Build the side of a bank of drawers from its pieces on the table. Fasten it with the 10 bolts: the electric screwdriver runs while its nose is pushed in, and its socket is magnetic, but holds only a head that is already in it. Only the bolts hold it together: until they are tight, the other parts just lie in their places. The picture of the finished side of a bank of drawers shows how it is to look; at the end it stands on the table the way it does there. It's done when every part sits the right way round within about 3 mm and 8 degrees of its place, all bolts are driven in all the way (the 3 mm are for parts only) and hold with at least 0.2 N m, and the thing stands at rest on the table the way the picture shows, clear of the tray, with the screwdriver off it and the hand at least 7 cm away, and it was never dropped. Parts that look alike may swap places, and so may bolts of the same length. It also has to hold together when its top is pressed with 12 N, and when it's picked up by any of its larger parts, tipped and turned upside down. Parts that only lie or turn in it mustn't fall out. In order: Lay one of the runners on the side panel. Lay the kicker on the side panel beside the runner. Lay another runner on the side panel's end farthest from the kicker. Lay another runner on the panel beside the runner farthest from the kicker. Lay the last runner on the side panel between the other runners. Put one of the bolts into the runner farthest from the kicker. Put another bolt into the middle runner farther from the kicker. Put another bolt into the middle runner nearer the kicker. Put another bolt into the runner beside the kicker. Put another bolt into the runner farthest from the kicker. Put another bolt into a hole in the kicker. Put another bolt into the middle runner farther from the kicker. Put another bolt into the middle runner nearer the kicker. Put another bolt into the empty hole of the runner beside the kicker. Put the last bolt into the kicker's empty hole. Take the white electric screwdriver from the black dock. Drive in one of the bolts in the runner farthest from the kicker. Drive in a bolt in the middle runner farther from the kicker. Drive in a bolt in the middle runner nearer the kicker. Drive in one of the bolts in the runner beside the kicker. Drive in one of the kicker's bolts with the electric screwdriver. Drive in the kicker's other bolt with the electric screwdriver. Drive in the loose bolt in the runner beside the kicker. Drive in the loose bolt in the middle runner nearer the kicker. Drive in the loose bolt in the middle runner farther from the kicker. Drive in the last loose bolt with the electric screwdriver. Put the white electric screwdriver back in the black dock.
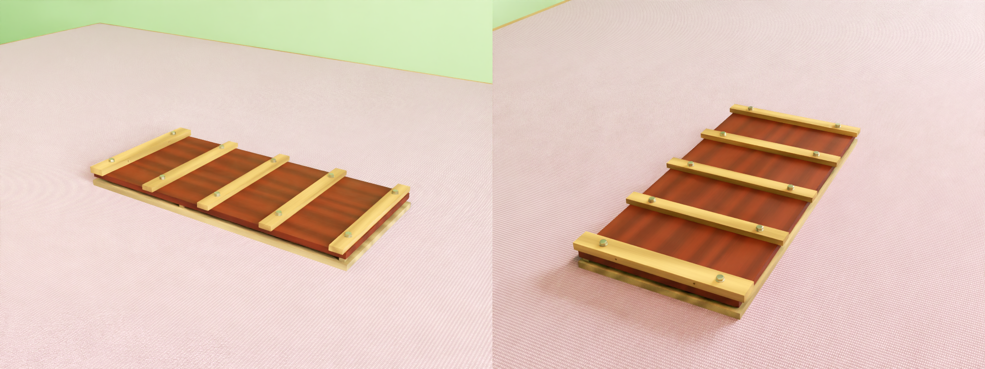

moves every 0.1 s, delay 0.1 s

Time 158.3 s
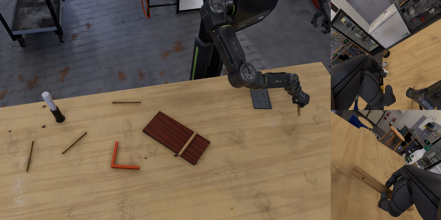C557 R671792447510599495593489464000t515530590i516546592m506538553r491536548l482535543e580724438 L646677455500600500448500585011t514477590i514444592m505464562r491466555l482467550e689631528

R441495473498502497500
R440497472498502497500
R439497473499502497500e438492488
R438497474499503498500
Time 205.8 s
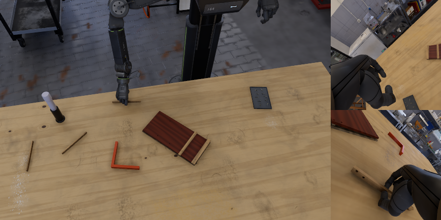C557 R445803457500600491494491401000t515531590i516545592m506538553r492536547l482535543e444697519 L592677470500600500482500598011t514477590i514444592m505464562r491466555l482467550e659632523

R503479499500498500500i501496498
R506478496500496500500
R511479491500492500500m500500501r500500501
R517482486501489500500i500496498
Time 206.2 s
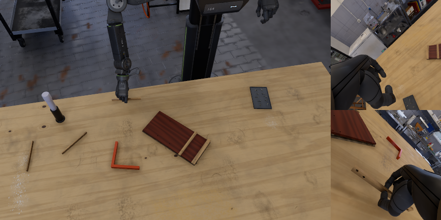C557 R446796456499600491497491400000t515531590i517545592m506538553r492536547l482535543e442693523 L592677470500600500482500598011t514477590i514444592m505464562r491466555l482467550e659632523

R524487482501484500500
R529491479501481500500
R531493478501480500500l500500501
R531494477501479500500
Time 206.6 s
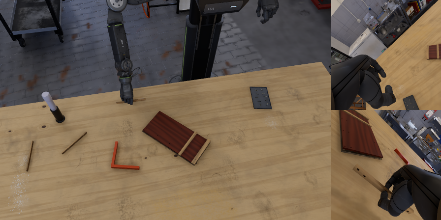C557 R454792449501600493516493402000t515531590i516545592m506538554r492536548l482535543e442693522 L592677470500600500482500598011t514477590i514444592m505464562r491466555l482467550e659632523

R532495476501479499500
R531496477500479499500t500504498e508516484
R531496477500479499500
R530495477499479499500
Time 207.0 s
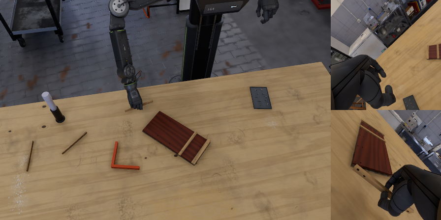C557 R465791440504600494541493409000t515531590i516545592m506538554r492536548l482535544e445696516 L592677470500600500482500598011t514477590i514444592m505464562r491466555l482467550e659632523

R531494476499479499500
R530495476498480499500
R530497476498480500500
R527501479498483500500
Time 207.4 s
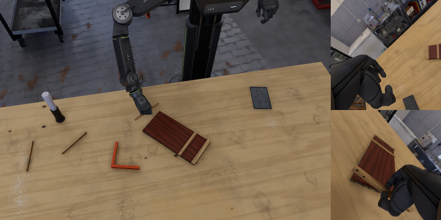C557 R476790431506600494563492423000t515531590i516545592m506538554r492536548l482535544e449702509 L592677470500600500482500598011t514477590i514444592m505464562r491466555l482467550e659632523

R522505482499486500500
R515510487499491500500
R509515493499495500500
R505515497
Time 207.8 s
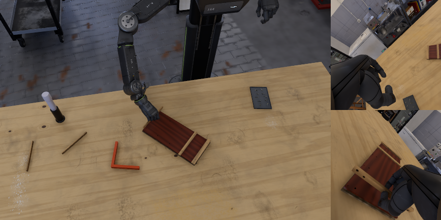C557 R483792425507600494575491435000t515531590i516545592m506538554r492536548l482535544e455707501 L592677470500600500482500598011t514477590i514444592m505464562r491466555l482467550e659632523

R502513500
R500508500
hold
hold
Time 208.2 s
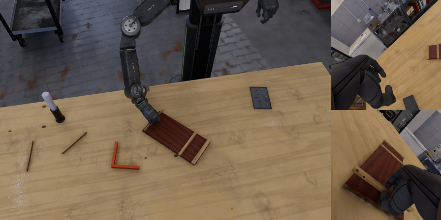C557 R484797424508600494576490435000t515531590i516545592m506538554r492536548l482535544e458712499 L592677470500600500482500598011t514477590i514444592m505464562r491466555l482467550e659632523

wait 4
R501499502500499500500
hold
hold
hold
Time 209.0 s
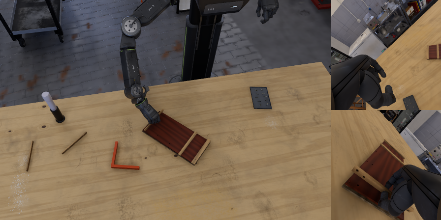C557 R484797424507600494576490436000t515531590i516545592m506538554r492536548l482535544e458712499 L592677470500600500482500598011t514477590i514444592m505464562r491466555l482467550e659632523

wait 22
Rt500504498
hold
hold
Ri501496497
hold
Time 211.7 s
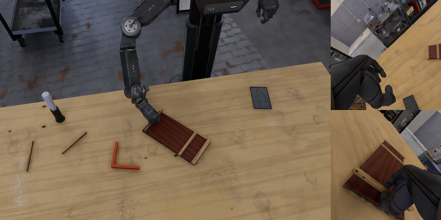C557 R484797424507600494576490436000t515531590i516545592m506538554r492536548l482535544e458712499 L592677470500600500482500598011t514477590i514444592m505464562r491466555l482467550e659632523

hold
hold
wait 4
R501501500
R500503499
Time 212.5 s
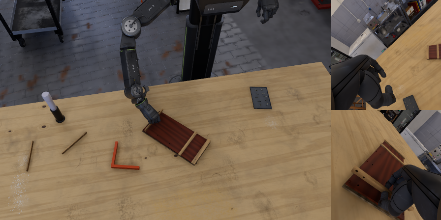C557 R484797424507600494576490436000t515531590i516545591m506538554r492536548l482535544e458712499 L592677470500600500482500598011t514477590i514444592m505464562r491466555l482467550e659632523

R500505499
R500505499
R501504500
R501503501
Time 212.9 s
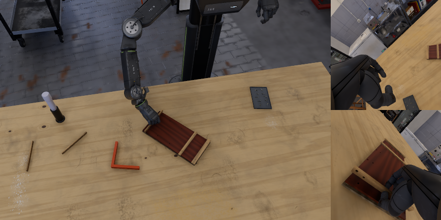C557 R484799423508600494576490436000t515531590i516545591m506538554r492536548l482535544e460714498 L592677470500600500482500598011t514477590i514444592m505464562r491466555l482467550e659632523

R501502501
R501501501
hold
hold
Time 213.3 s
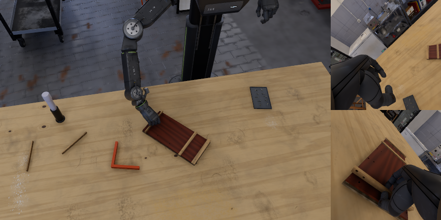C557 R484800423508600494576490436000t515531590i516545591m506538554r492536548l482535544e460715498 L592677470500600500482500598011t514477590i514444592m505464562r491466555l482467550e659632523

hold
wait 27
Ri500496498
hold
Ri501496498
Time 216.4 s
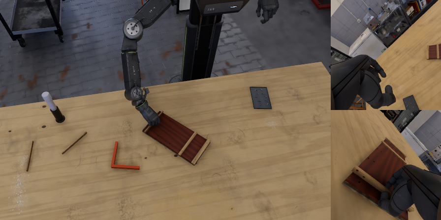C557 R484800423507600494576490436000t515531590i516545591m506538554r492536548l482535544e460715498 L592677470500600500482500598011t514477590i514444592m505464562r491466555l482467550e659632523

hold
hold
hold
hold
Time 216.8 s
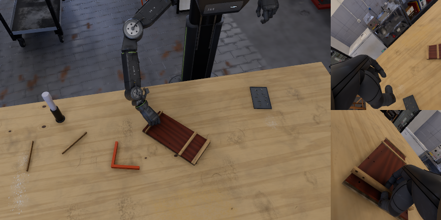C557 R484800423507600494576490436000t515531590i516545591m506538554r492536548l482535544e460715498 L592677470500600500482500598011t514477590i514444592m505464562r491466555l482467550e659632523

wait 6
B499500501
hold
hold
hold
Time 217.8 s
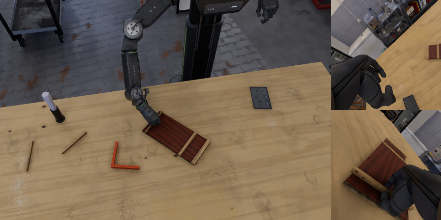C557 R484800423507600494576490436000t515531590i516545591m506538554r492536548l482535544e461715498 L592677470500600500481500598011t514477590i514444592m505464562r491466555l482467550e659632523

hold
hold
hold
hold
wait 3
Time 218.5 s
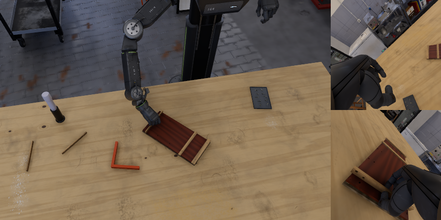C557 R484800423507600494576490436000t515531590i516545591m506538554r492536548l482535544e460715498 L592677470500600500481500598011t514477590i514444592m505464562r491466555l482467550e659632523

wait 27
Rt501504499
hold
hold
Rt501504498
hold
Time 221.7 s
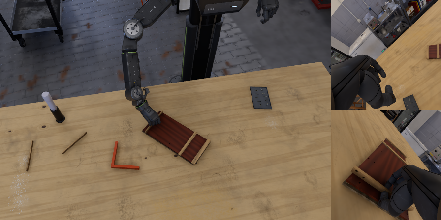C557 R484800423507600494576490436000t515532590i516545592m506538554r492536548l482535544e461715498 L592677470500600500481500598011t514477590i514444592m505464562r491466555l482467550e659632523

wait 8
Rt500502499i500498499
Rt500499500i500501500
hold
Rt500498500i500502500
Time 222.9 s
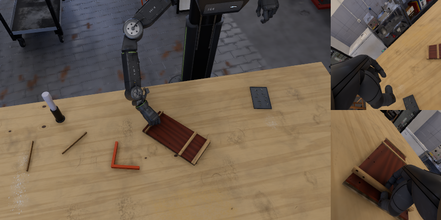C557 R484800423507600494576490436000t515531590i516546592m506538554r492536548l482535544e461715498 L592677470500600500481500598011t514477590i514444592m505464562r491466555l482467550e659632523

Rt500498500i500502500
Rt500496500i500503500
Rt500492500i499509500m500499504r500498502l500499502
Rm500499506r500499504l500499503
Rt500494501m500499506r500499503
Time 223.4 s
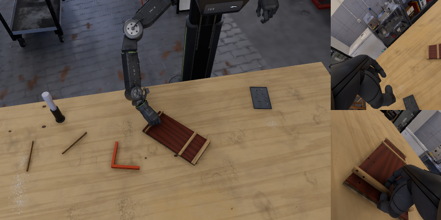C557 R484800423507600494576490436005t515526590i516551592m506537555r492535549l482535544e460715498 L592677470500600500481500598011t514477590i514444592m505464562r491466555l482467550e659632523

Rt499496501m500500504l500500503
Rm500500503r500500502l500500501
Rl500500501
Rl500500501
Rr500499503l501499502
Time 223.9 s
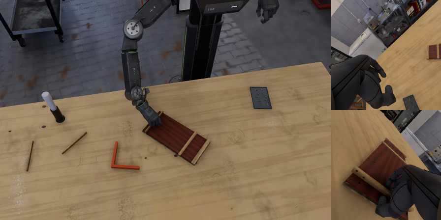C557 R484800423507600494576491436013t514521590i515556592m506537562r492534553l482534548e460715498 L592677470500600500481500598011t514477590i514444592m505464562r491466555l482467550e659632523

R500499501500499501500
R499498502501497502500
R499497502502495503500
R498496503503494504500
R498495503503493505500t500502500
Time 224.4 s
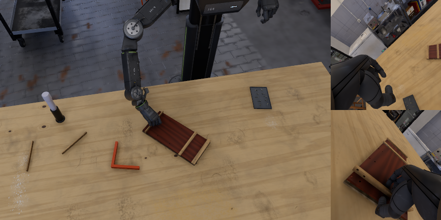C557 R484800424506600495578493438014t514520591i515556592m506537562r492533556l482533550e461714497 L592677470500600500481500598011t514477590i514444592m505464562r491466555l482467550e659632523

R498495502503494505500
R498496502502496504500
R498498502501498502500
Rt500501500
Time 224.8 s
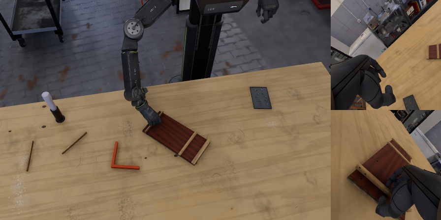C557 R482799424500600499583499444012t514522591i515556592m506537562r492533556l482533550e461712496 L592677470500600500481500598011t514477590i514444592m505464562r491466555l482467550e659632523

R498500503
R498499503
R497499504
R497499503
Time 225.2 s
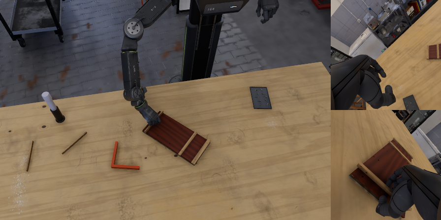C557 R481799425500600499583500444012t514522591i515556592m506537562r492533556l482533550e461712496 L592677470500600500481500598011t514477590i514444592m505464562r491466555l482467550e659632523

R498499503
R499499503
R500499502500502500500
R501500501500503500500
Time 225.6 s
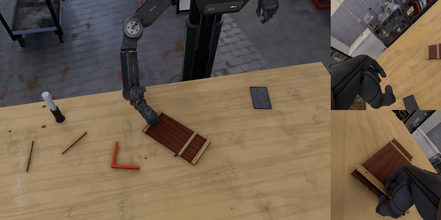C557 R481799426500600499583500444012t514523591i515556592m506537562r492533556l482533550e460712496 L592677470500600500481500598011t514477590i514444592m505464562r491466555l482467550e659632523

R502501501500503500500
R502502501500502500500
hold
R500499502
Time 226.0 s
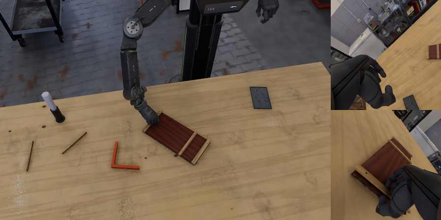C557 R481799426500600500581500442012t514523591i515556592m506537562r492533556l482533550e460712497 L592677470500600500481500598011t514477590i514444592m505464562r491466555l482467550e659632523

hold
R499498503
R499499502
R499499502
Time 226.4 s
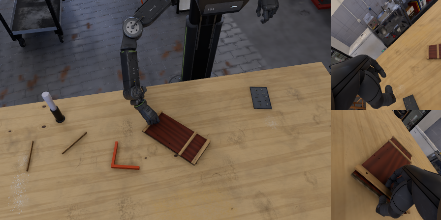C557 R480799426500600499581500441012t514523591i515556592m506537562r492533556l482533550e460712497 L592677470500600500481500598011t514477590i514444592m505464562r491466555l482467550e659632523

R500499502
R500499502
R500499502
R500499502
hold
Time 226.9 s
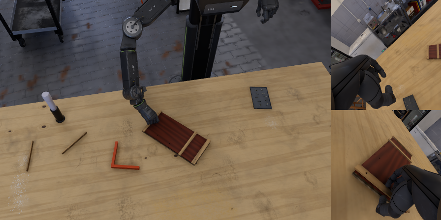C557 R480800426500600500581500441012t514523591i515557592m506537562r492533556l483533550e460712497 L592677470500600500481500598011t514477590i514444592m505464562r491466555l482467550e659632523

Ri499499500
R501499501
R502499500
Ri500499499
R502499500i500499499
hold
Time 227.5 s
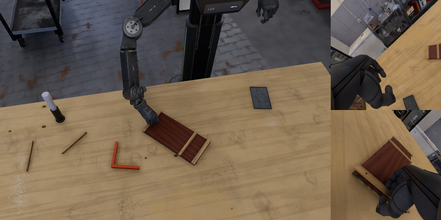C557 R480800426500600500581500441011t514523591i514556591m506537562r492533556l483533550e460712497 L592677470500600500481500598011t514477590i514444592m505464562r491466555l482467550e659632523

hold
R501499501
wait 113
R501495501
R500490502499500500500t500502500i500498501
R498481506498499500500t500501499i500499500
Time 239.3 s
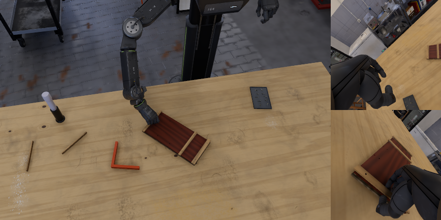C557 R480799426500600499581500441011t514523591i514556591m506537562r492533556l483533550e460712497 L592677470500600500481500598011t514477590i514444592m505464562r491466555l482467550e659632523

R495474512495498499500t501504498i501496499m500500498r500500498l500500499
R491467521492496499500t501504498i501496498m500500497r500500497l500500498
R488462530489495498500
R486458537487494498500t500503500m500500497r500500497l500500498
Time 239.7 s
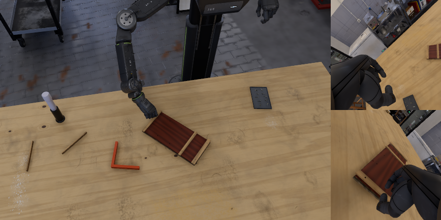C557 R478790430500600492583495444005t515527589i515552590m506537560r492533554l482533548e453706503 L592677470500600500482500598011t514477590i514444592m505464562r491466555l482467550e659632523

R484456542486493497500t500502500i500499500m500500497l500500498
R483456544485492497500i500499500r500500498
R483457545485492497500t500502500i500498500m500500497r500500498l500500498
R482458545484492496500t499497502i499502502m499500505r500500502l500500502
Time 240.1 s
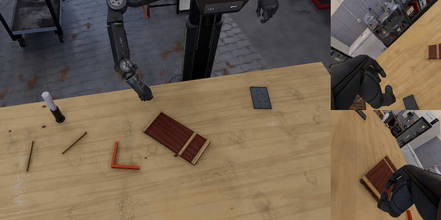C557 R472774445504597475587484453002t515529589i515550590m506537557r492533551l482533546e443693521 L592676470500600500482500598011t514477590i514444592m505464562r491466555l482467550e659632523

R481457544484492496500r500500503
R481455543484492496500t500497501m500500503e497470550
R482455542484492497500m500500502r500500502l500500501
R483458541485492497500r500501502l500500502
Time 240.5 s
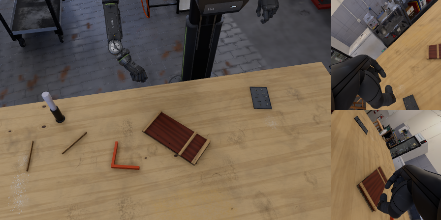C557 R466759459511590457590473466005t514526591i515552592m505536560r492533553l482533548e439679538 L592677470500600500481500598011t514477590i514444592m505464562r491466555l482467550e659632523

R484462538486492497500
R486469530488494497500
R489476523491495498500
R493485514
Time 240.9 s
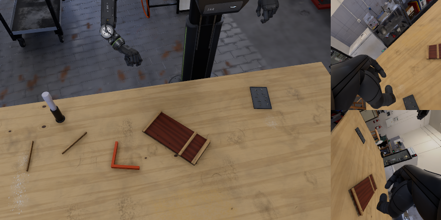C557 R460746471517581444591466478006t515526591i515553592m505536562r492534555l482533550e441673555 L592676470500600500481500598011t514477590i514444592m505464562r491466555l482467550e659633523

R497493506498498499500
hold
R501499501
hold
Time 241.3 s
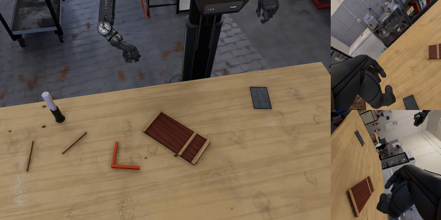C557 R459743474519579442591464481006t515526591i515553592m505536562r492534555l482533550e442672558 L592677470500600500481500598011t514477590i514444592m505464562r491466555l482467550e659633523

hold
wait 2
B500498500
B501493502
B502485505
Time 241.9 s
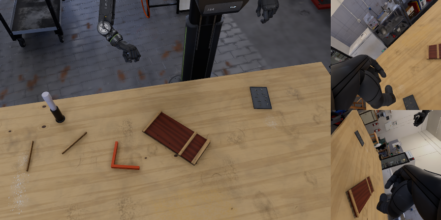C557 R459743474519579442591464481006t515526591i515553592m505536562r492534555l482533550e442672558 L592677470500600500481500598011t514477590i514444592m505464562r491466555l482467550e658633523

B503476507
R497501500 B504467509
B505460512
B506454514
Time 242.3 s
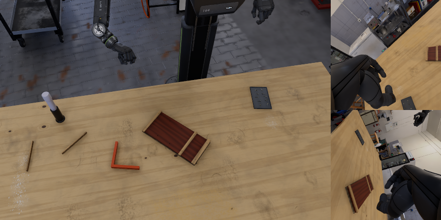C557 R452743469520579443592464483006t515526591i515553592m505536562r492534555l482533550e433672553 L586677468500600500480500598011t514477590i514444592m505464562r491466555l482467550e650633522

B507448515
B508444516
B508441517
B508440517
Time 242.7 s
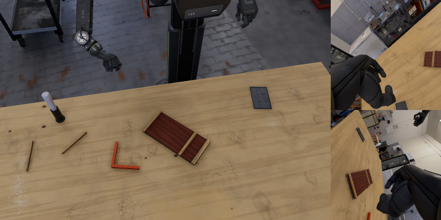C557 R435743457523579444592464487006t515526591i515553592m505536562r492534555l482533550e413672540 L569676462500600500475500597011t514477590i514444592m505464562r491466555l482467550e631633519

B508440517
B508441517
B508443517
B507447516
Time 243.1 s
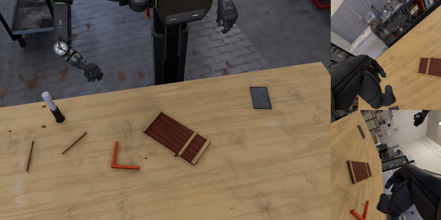C557 R416743442526579445593464492006t515526591i515553592m505536562r492534555l482533550e390672524 L549677454500600500470500596011t514477590i514444592m505464562r491466555l482467550e609633514

B506452514
B505457512
B505464510
B504473508
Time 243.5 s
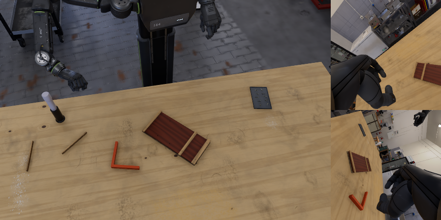C557 R402743429528579446593464496006t515526591i515553592m505536562r492534555l482533550e372671510 L534677447500600500466500594011t514477590i514444592m505464562r491466555l482467550e592633510

B502481506
B501490503
B500495501
B500493502
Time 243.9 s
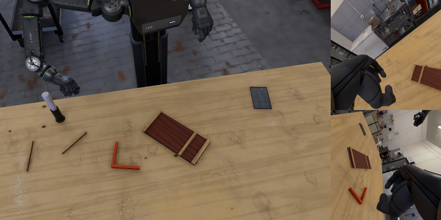C557 R396743423529579447593464497006t515526591i515553592m505536562r492534555l482533550e365671504 L528677443500600500465500593011t514477590i514444592m505464562r491466555l482467550e585633508

B499485505
B499475507
B498467509
B498460511
